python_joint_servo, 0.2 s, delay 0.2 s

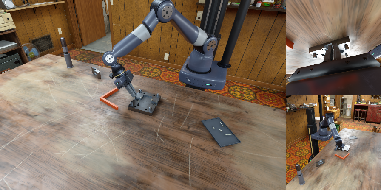R joints 43 63 58 24 85 37, 482 -273 794, -2 57 -82, -100 -4 0, 6. Torso joints 430. Base. Camera 1113 52 1318, -74 -32 -60, -41 91 2
arm.servo_j([0.753, 1.101, 1.010, 0.412, 1.491, 0.653])
arm.gripper.move(0.006)
torso.move(0.430)
base.move(0.000, 0.000, 0.000)

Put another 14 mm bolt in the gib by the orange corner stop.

arm.servo_j([0.752, 1.105, 1.007, 0.411, 1.488, 0.653])
arm.gripper.move(0.000)
